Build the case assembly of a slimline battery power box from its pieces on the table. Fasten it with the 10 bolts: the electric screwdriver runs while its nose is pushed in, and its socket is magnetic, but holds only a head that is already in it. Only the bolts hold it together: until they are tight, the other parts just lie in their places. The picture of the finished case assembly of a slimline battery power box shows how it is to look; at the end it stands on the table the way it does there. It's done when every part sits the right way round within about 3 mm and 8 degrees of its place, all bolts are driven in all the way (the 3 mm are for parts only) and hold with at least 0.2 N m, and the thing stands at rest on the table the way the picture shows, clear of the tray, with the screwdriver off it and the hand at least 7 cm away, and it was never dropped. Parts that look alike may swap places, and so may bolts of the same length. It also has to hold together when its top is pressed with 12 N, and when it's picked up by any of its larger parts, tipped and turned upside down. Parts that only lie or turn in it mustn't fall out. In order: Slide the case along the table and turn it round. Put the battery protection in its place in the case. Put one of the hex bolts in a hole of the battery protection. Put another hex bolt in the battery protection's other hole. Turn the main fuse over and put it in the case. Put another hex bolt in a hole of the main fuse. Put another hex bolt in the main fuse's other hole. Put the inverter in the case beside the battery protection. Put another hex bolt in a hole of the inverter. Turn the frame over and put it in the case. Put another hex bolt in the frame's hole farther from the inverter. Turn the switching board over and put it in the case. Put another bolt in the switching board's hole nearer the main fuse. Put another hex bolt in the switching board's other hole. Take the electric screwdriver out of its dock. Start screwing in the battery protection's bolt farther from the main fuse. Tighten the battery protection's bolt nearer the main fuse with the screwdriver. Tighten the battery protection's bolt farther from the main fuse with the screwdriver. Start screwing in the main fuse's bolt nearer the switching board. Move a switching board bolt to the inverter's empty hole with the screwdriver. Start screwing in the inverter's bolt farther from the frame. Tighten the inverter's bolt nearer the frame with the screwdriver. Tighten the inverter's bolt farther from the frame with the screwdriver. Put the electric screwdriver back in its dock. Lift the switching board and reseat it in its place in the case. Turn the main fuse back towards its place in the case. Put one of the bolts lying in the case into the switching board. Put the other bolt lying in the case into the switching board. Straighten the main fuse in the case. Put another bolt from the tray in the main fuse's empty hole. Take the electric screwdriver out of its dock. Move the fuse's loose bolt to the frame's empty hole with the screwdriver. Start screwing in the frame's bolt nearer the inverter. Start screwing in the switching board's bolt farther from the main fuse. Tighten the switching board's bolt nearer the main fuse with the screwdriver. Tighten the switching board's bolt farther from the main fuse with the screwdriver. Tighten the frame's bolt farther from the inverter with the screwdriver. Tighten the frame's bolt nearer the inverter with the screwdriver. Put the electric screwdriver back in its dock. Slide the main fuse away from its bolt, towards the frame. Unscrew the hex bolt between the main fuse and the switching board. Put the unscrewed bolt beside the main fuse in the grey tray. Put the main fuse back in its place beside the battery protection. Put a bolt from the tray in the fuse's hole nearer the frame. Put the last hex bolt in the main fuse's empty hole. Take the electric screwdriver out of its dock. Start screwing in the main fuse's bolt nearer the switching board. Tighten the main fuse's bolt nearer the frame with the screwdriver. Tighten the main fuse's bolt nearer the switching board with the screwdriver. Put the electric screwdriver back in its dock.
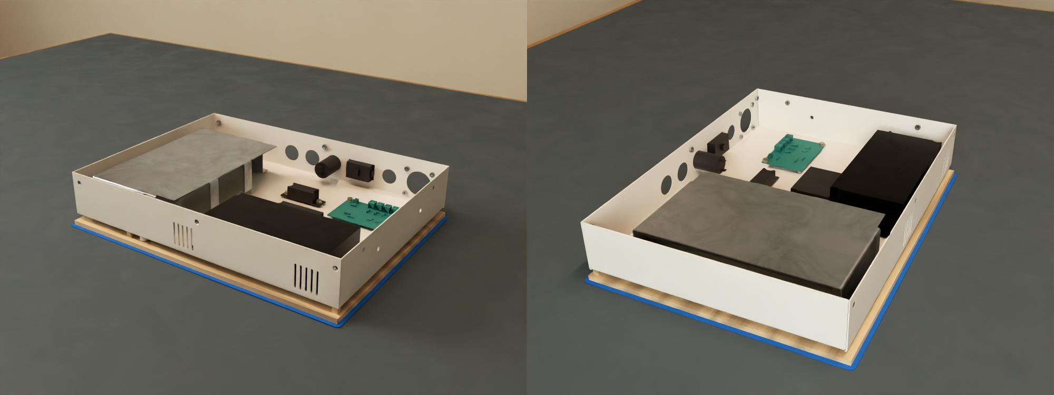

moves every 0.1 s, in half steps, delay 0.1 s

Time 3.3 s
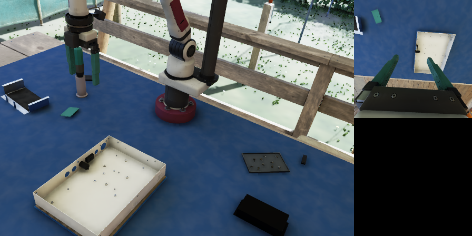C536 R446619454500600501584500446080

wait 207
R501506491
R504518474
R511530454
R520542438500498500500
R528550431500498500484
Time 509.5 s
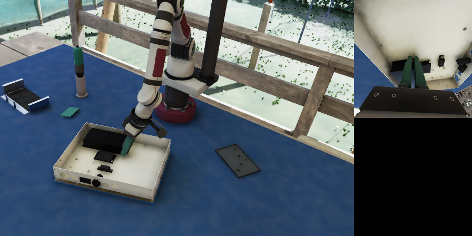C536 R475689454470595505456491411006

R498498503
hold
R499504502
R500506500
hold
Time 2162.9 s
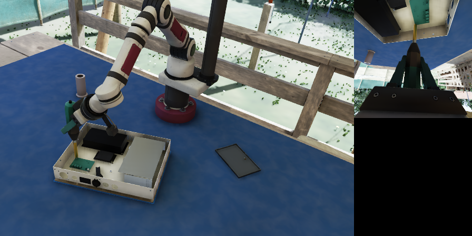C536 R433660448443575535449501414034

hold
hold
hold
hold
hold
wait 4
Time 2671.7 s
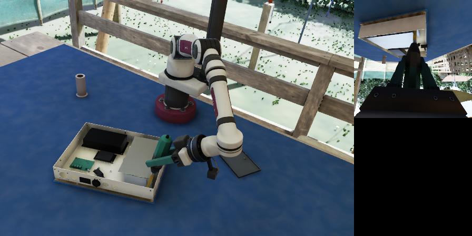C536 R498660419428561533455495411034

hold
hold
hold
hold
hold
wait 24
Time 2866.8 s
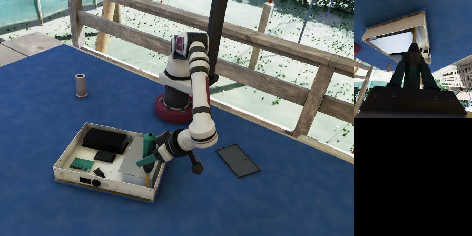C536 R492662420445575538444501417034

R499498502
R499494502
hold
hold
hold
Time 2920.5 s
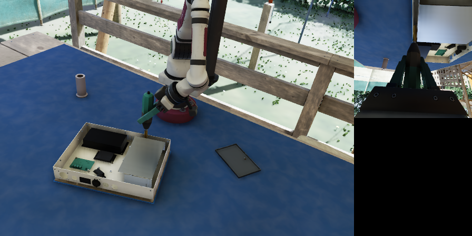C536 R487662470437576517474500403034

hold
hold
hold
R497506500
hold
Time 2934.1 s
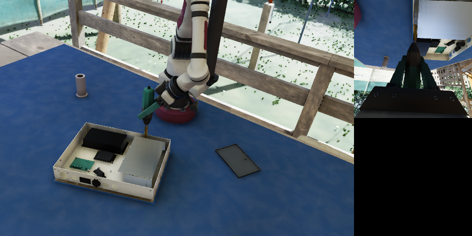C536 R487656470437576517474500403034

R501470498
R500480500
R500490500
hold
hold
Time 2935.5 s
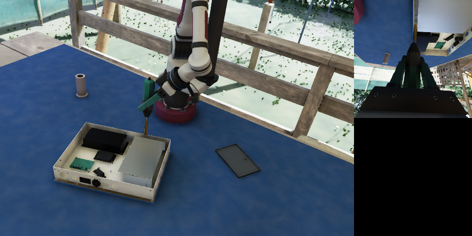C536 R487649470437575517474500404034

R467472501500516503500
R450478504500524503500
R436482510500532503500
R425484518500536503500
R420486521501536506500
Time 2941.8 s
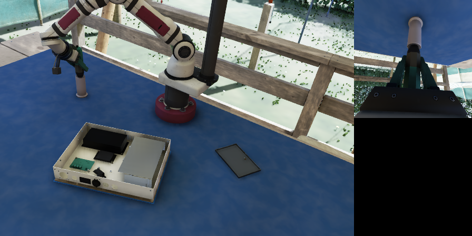C536 R418664552521575563405499532034

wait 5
R501502498501500498528
hold
R501500498498500499500
hold
hold
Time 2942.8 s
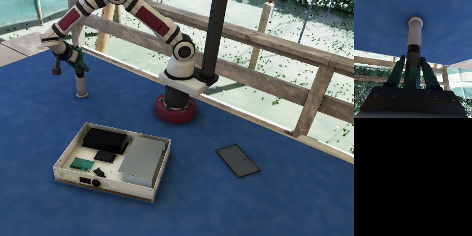C536 R418665552521575563405500532049

hold
hold
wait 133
R498496496
R495482484
R490468470
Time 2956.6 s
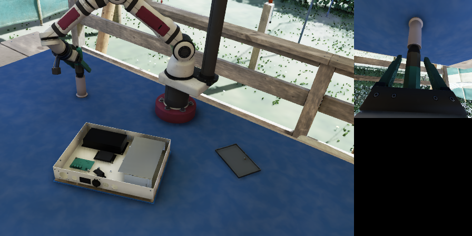C536 R418664551521575562405500532062

R487458461500498500500
R487456456498494496500
R492464447492480487500
R496478440488464479503
R501498444484454474500
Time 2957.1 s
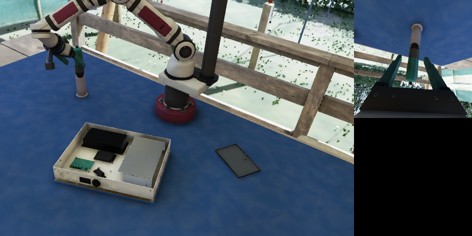C536 R415654539519576562403507521062

R504512451481450471485
R507518453482450470500
R512520452482448470479
R514518453483448473500
R515516452483448473500
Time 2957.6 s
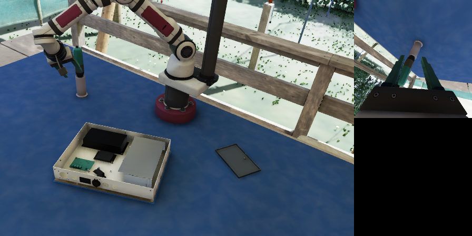C536 R417657525512581557410533472044

R516516450483448473500
R519518450483446473500
R521518451486446472500
R522518452484446474500
R521518454486446475500
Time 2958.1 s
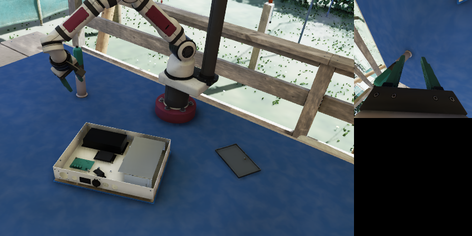C536 R422662512506586550446546429044

R523518455486446475500
R527518453486444475500
R529516454485444477500
R530514452486444478500
R530514452486444478500
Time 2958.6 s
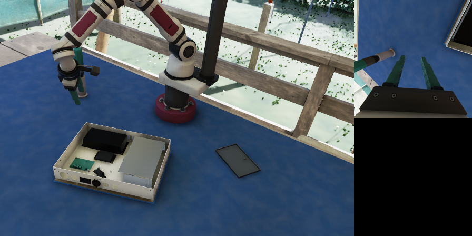C536 R429666499502591542501542409044

R525516452488444479500
R522516449487442481500
R518514444487442481500
R515514439489442482500
R511514437489442482500
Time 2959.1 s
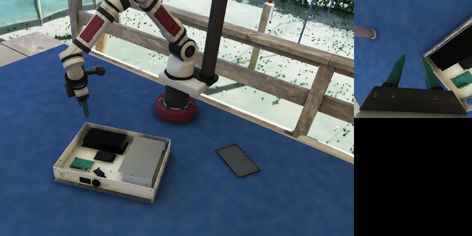C536 R436670485500595533555527421044

R511512437487440483500
R515510439489440485500
R516510440489442487500
R517512439489440487500
R519512437489440487500
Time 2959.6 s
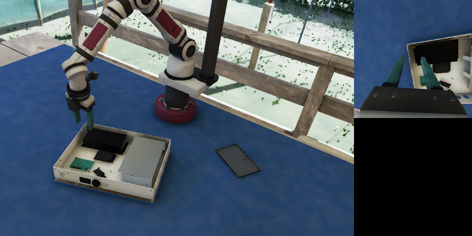C536 R440674469498597524592511462044

R520510438489440487500
R522510439488440489500
R525510439487440491500
R526510440489440492500
R529510440489438492500
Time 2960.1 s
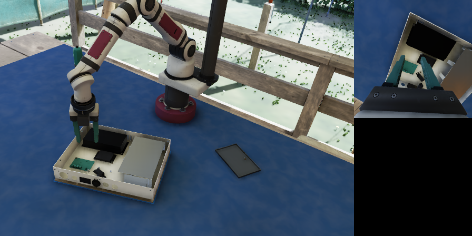C536 R446677452498599514598500518044

R532510442489438492500
R533508445489440495500
R532508446489444495500
R527508453491452496500
R521508461492462497500
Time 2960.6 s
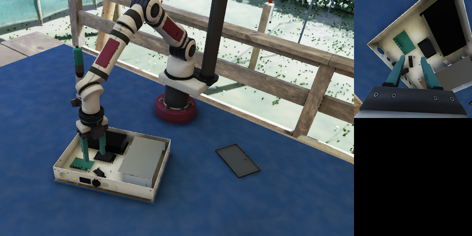C536 R454679437499600505574498567044

R513512475494476498500
R507516487496488499500
R504510495
hold
R500500500500500500500
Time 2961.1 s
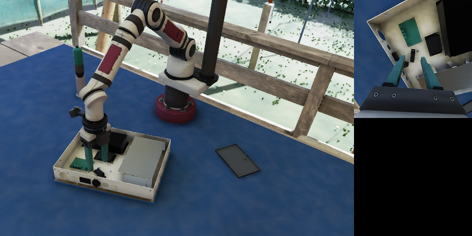C536 R457682432499600501562499578044

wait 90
R500500500500500500481
R501506498
R502512497
R502516497498500499500
R502516497
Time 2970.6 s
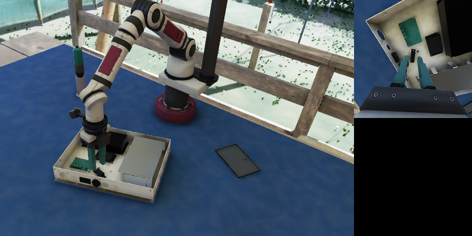C536 R457683432499600501562499578025

R500514497
R498514499
R500512500
R500510500
hold
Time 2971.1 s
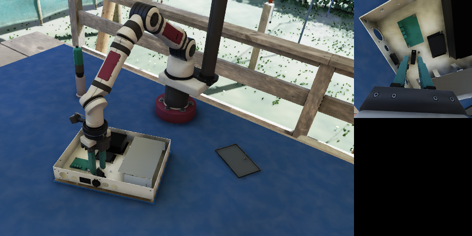C536 R457687431500600501562499578025

hold
hold
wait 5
R502502501500502500500
R502504501
R502504501
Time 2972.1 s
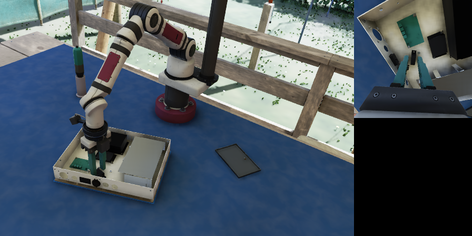C536 R457688432500600501562499578025

R502506501501500498500
R502506501
R500506500
R501506498
R501504498
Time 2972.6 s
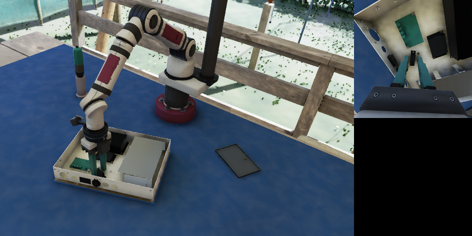C536 R458690432501600501563499578025

R500502500
hold
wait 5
R500500500500500500494
hold
hold
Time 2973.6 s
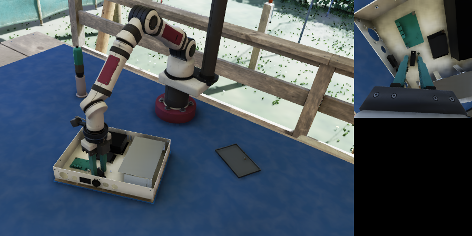C536 R458690432501600501563499578020

R500500500500500500494
hold
R500500500500500500496
hold
R500500500500500500496
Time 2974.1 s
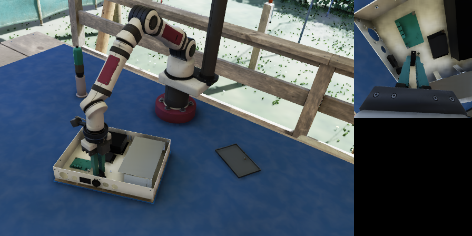C536 R458690432501600501563499578012

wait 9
R501494498
R501482498500496500500
R504478498500492500500
R508486499500488500500
R511496498500484500500
R511500498500482500500
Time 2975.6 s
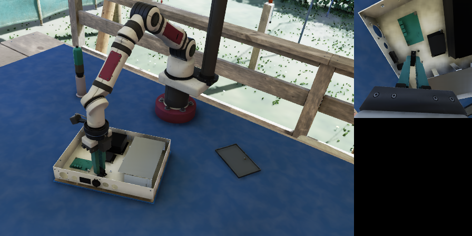C536 R459687431500600501558499581012

R510500497500484500500
R510498497500484500500
R511498498500484500500
R510500497500484500500
R510500497500484500500
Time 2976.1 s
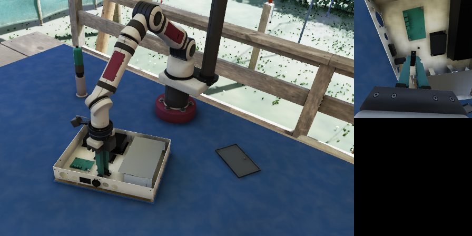C536 R462686431500600501545499589012

R511500495500484500500
R511500495500484500500
R510500497500484500500
R510500497498484499500
R510500497498484499500
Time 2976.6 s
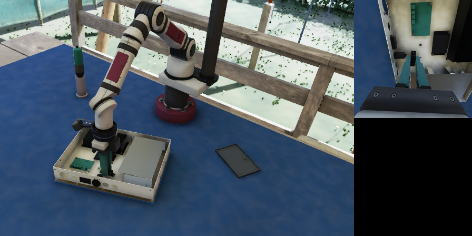C536 R464687430500600501531499595012

R508506499500486500500
R507516497500490500500
R504518498500494500500
hold
R500502500
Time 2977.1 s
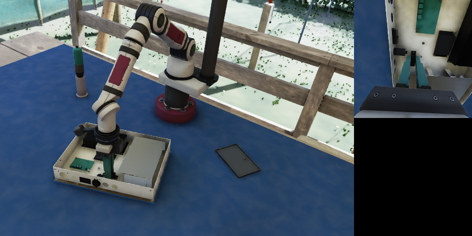C536 R466689429500600501520499598012

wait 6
R500502500
hold
R502502501
R502504501
hold
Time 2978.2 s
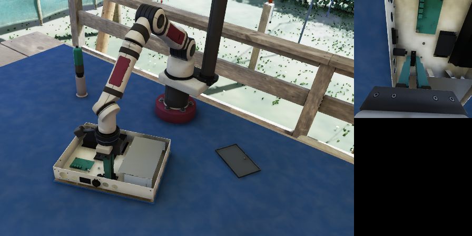C536 R466690429500600501520499598012

R500504500
hold
R500500500
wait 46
R500500500500500500514
R500500500500500500509
hold
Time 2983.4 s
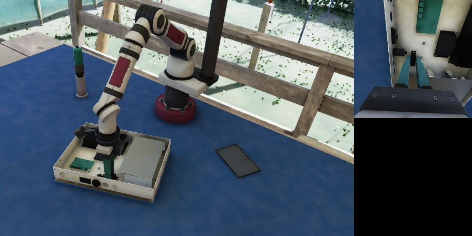C536 R466690429500600501520499598022

hold
hold
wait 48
R500490500
R496474502
R486476509
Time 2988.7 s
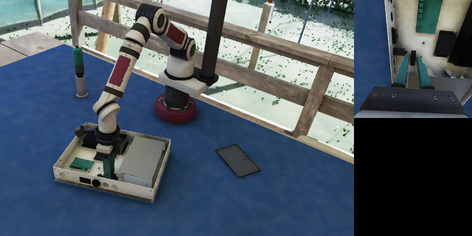C536 R466689429500600501520499598021

R473488520
R466496527
R464500529502500501500
R471504523
R480508518
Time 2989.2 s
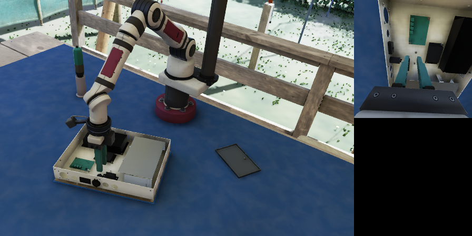C536 R459686435500600501520499598021

R487508511
hold
R500500500
hold
hold
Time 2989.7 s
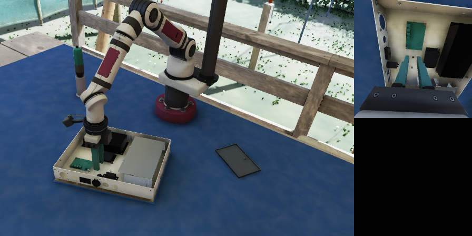C536 R457687437500600501520499598021

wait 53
R500500500500502500500
R500500500500518500500
R500500500500540500500
R500500500500564500500
R500498500500584500500
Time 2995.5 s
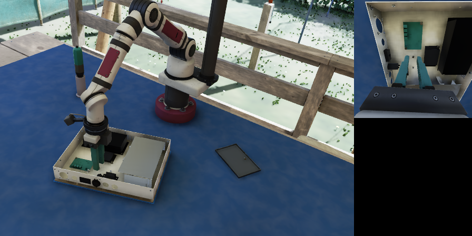C536 R457687437500600501534499594021

R500498500502592501500
R500500500503592500500
R500500500501592498500
R500500500500594500500
R500500500500594500500
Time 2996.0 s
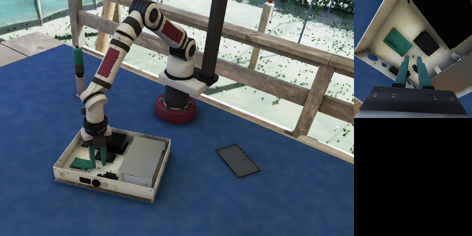C536 R457687437501600502592499539021

R500500500500592500500
R500500500500592500500
R500500500500594500500
R500500500501594498500
R500500500501592498500
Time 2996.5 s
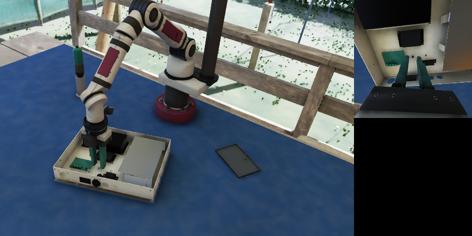C536 R457687437501600501589499454021

R500500500502592501500
R502500501502592501500
R502500501500594500500
R500500500500590500500
R498500499500572500500
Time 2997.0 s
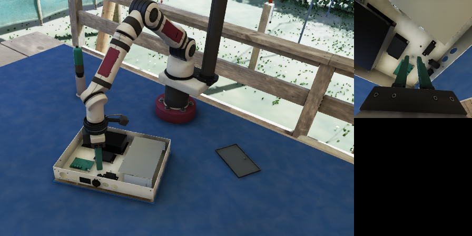C536 R457687437501600500522500402021

R501500498500552500500
R500500500500528500500
R500500500500510500500
hold
hold
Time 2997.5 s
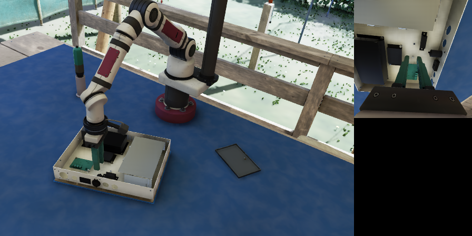C536 R457687437501600500480500402021

hold
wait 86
R500500500500500500494
R500502500
R500506500
R500510500
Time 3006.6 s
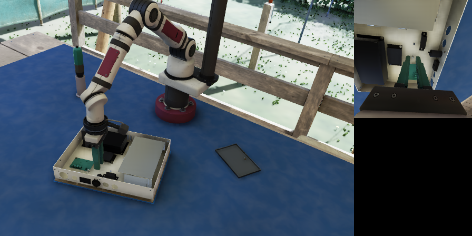C536 R457687436501600500481500402015

R500510500
R500506500
hold
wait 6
R500502500
hold
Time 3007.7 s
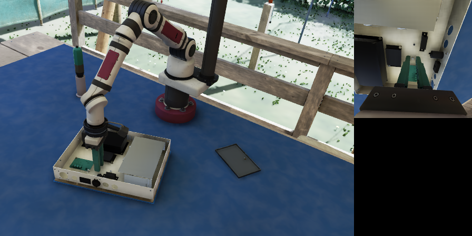C536 R457689436501600500480500402015

R499504502
hold
R500504500
hold
R500502500
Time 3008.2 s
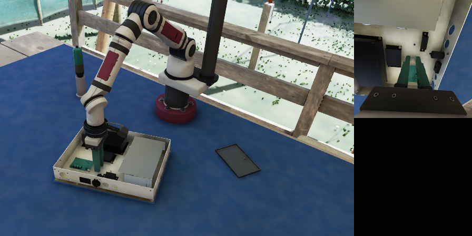C536 R457690437501600500480500402015

R500502500
R500504500
R500504500
R500504500
R500504500
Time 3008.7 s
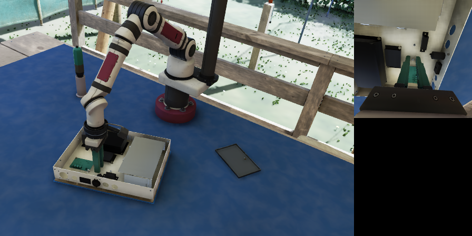C536 R457691437501600500481500402015

R500506500
R500500500
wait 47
R500502500
hold
hold
hold
hold
hold
hold
hold
hold
hold
R500498500
R500496500
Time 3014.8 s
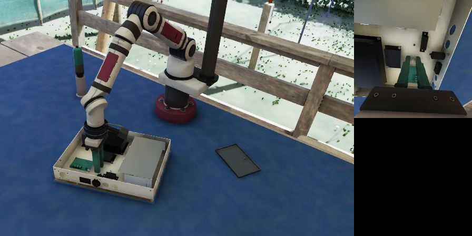C536 R457691437501600500481500402015

R500496500
hold
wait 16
R500498500
hold
R499498502
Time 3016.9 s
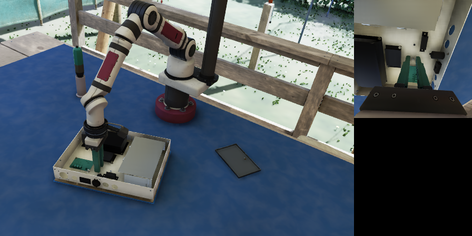C536 R457690437501600500480500402015

hold
hold
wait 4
R500500500500500500496
hold
R500500500500500500496
